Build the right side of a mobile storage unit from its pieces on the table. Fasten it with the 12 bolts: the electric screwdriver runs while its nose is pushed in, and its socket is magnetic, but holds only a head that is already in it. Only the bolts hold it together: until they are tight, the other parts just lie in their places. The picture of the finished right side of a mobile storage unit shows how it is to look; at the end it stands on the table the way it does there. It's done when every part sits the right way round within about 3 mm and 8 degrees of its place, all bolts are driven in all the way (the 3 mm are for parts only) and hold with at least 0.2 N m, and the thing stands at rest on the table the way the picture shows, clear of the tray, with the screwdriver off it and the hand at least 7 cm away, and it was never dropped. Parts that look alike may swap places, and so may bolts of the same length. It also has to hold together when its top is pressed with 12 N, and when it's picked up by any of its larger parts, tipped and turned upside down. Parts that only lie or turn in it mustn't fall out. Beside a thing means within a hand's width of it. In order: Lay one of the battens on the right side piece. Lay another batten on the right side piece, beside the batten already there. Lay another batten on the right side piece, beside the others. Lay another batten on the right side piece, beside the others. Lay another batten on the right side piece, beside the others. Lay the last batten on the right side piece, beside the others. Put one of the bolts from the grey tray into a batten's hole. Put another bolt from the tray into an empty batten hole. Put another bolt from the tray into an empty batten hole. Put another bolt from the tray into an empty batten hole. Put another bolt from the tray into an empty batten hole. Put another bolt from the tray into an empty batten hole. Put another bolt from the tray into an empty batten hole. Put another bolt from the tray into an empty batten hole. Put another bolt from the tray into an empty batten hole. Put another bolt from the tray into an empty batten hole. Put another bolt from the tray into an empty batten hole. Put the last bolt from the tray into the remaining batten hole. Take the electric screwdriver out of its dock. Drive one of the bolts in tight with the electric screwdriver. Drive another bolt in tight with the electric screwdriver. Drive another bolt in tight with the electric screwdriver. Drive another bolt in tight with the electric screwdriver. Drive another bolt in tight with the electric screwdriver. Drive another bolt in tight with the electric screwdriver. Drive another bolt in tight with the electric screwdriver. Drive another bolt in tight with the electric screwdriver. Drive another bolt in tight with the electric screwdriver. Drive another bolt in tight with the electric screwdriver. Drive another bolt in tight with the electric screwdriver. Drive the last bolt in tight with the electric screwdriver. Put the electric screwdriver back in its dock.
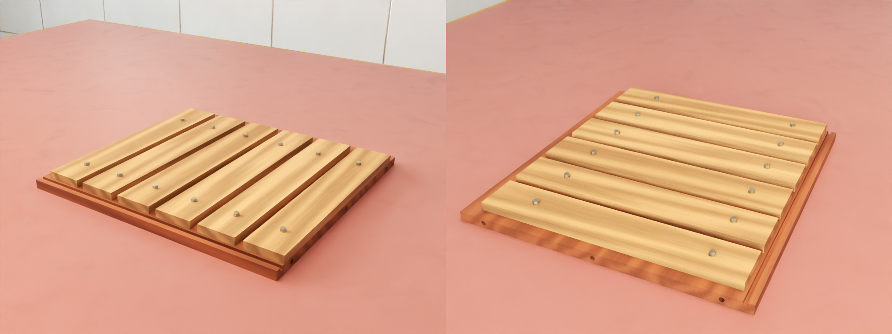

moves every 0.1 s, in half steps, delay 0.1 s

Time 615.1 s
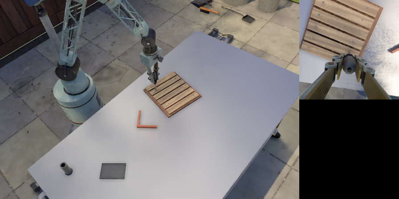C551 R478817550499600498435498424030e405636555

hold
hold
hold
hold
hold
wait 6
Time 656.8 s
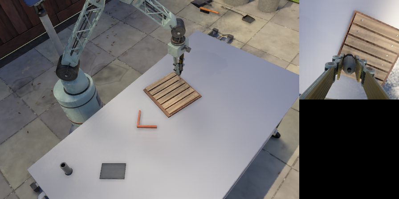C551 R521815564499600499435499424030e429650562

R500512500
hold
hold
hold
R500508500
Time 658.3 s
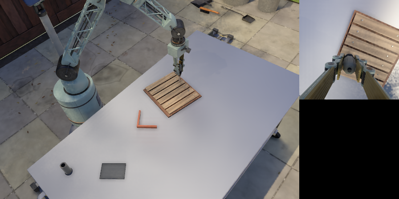C551 R521816564500600498435498424030e430650563

hold
hold
R500510500
hold
hold
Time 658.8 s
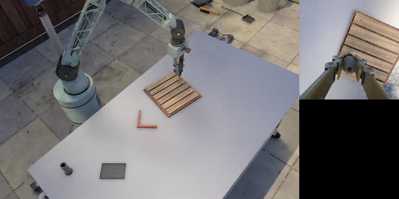C551 R521816564500600498435499424030e430650562

hold
hold
R501510502
hold
hold
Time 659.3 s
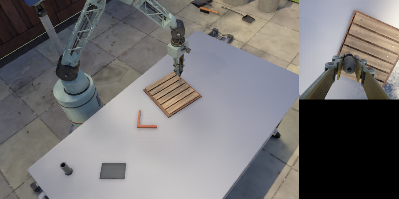C551 R521817564500600498435499424030e430651562

R498510501
hold
R500510500
hold
R500510500
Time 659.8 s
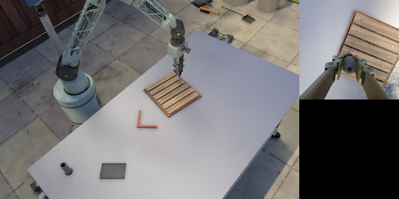C551 R521817564500600498435499424030e430651563

hold
hold
hold
hold
hold
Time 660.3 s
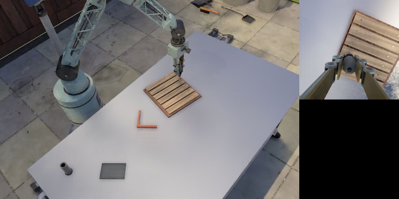C551 R521817564500600498435499424030e431651562

R500510500
hold
hold
hold
R499510502
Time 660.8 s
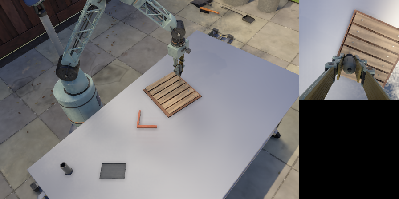C551 R521817564500600499435499424030e431651562

hold
hold
R500510500
hold
hold
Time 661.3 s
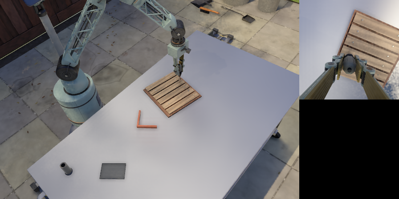C551 R521817564500600498435498424030e431651563

hold
hold
hold
hold
hold
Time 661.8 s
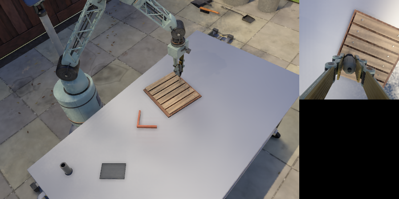C551 R521817564500600498435498424030e431651562

R500510500
hold
hold
hold
hold
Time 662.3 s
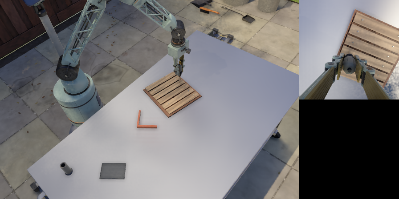C551 R521818564499600498435498424030e431651562

hold
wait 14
R499504502
R499496502
R501488502
R501482498
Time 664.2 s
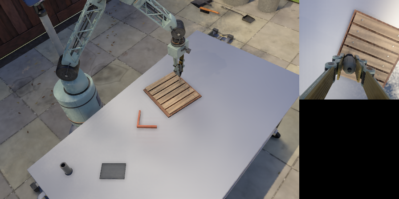C551 R521817564500600498435498424030e430651563

R510474485
R518468470
R525480457
R527492455
R521504465
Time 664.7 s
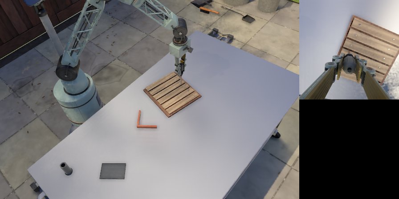C551 R524812559499600499435499424030e430650559

R517508480
R508506491
hold
R500500500
hold
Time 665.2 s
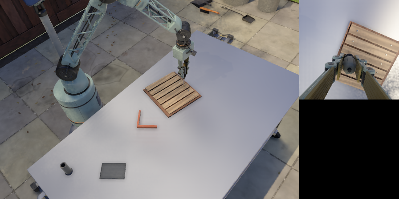C551 R528813553499600499435499424030e433652557

hold
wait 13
R499500498
R501502498
hold
hold
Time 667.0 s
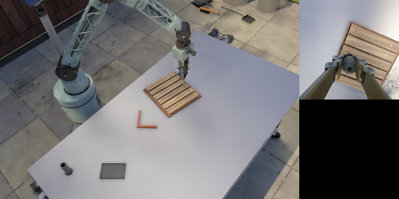C551 R528813553499600499435499424030e433653557

hold
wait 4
R500500500
R500506500
R499510498
R499510498
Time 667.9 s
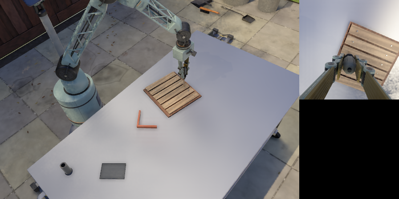C551 R528814553499600499435499424030e434653557

R500510500
R500514500
R498510501
hold
R498506501
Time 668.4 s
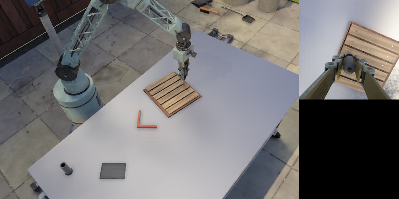C551 R528816553499600499435499424030e434654556

hold
R500508500
R500508500
R500510500
hold
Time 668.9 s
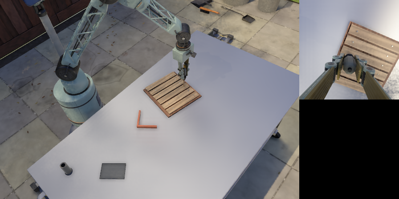C551 R528816553500600499435499424030e434653556

hold
hold
R500510500
hold
hold
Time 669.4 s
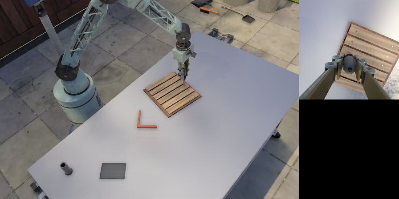C551 R528816553500600498435499424030e434654557

hold
hold
R498510501
hold
hold
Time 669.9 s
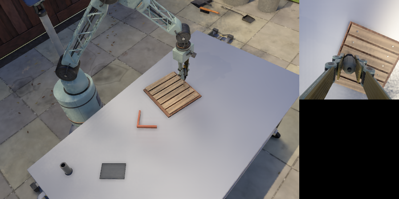C551 R528817553500600499435499424030e434654557

hold
R498510501
hold
hold
R500510500
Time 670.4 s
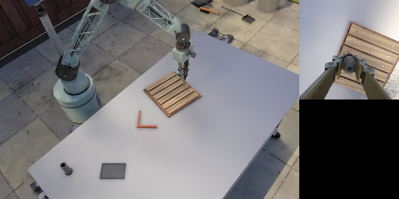C551 R528817553500600499435499424030e434654557

hold
hold
R498510501
R498512501
hold
